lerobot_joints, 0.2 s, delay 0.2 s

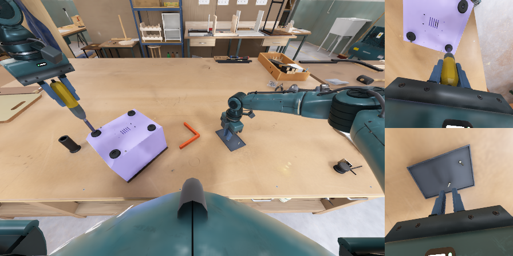R joints 88 28 -113 74 96 -66 -66, 539 -178 44, 0 1 -100, -93 -36 0, 17. L joints 108 66 -89 93 99 -107 -95, 448 383 323, 0 0 -100, -83 56 0, 29. Torso joints 377. Base. Head 0 46. Camera 110 0 546, 69 0 -72, 0 -100 0
{"right_j1.pos": 87.6, "right_j2.pos": 28.5, "right_j3.pos": -113.1, "right_j4.pos": 74.1, "right_j5.pos": 95.5, "right_j6.pos": -65.9, "right_j7.pos": -66.1, "right_grip.pos": 16, "left_j1.pos": 108.4, "left_j2.pos": 65.5, "left_j3.pos": -88.8, "left_j4.pos": 92.8, "left_j5.pos": 98.7, "left_j6.pos": -107.5, "left_j7.pos": -95.4, "left_grip.pos": 26, "t1.pos": 377.0, "forward.pos": 0.0, "left.pos": 0.0, "turn_left.pos": 0.0, "pan.pos": 0.1, "tilt.pos": 46.0}

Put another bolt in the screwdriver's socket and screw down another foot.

{"right_j1.pos": 87.6, "right_j2.pos": 28.5, "right_j3.pos": -113.1, "right_j4.pos": 74.1, "right_j5.pos": 95.5, "right_j6.pos": -65.9, "right_j7.pos": -66.0, "right_grip.pos": 16, "left_j1.pos": 108.0, "left_j2.pos": 65.8, "left_j3.pos": -88.8, "left_j4.pos": 93.0, "left_j5.pos": 98.5, "left_j6.pos": -107.1, "left_j7.pos": -95.5, "left_grip.pos": 0, "t1.pos": 377.1, "forward.pos": 0.0, "left.pos": 0.1, "turn_left.pos": 0.0, "pan.pos": 0.1, "tilt.pos": 45.9}
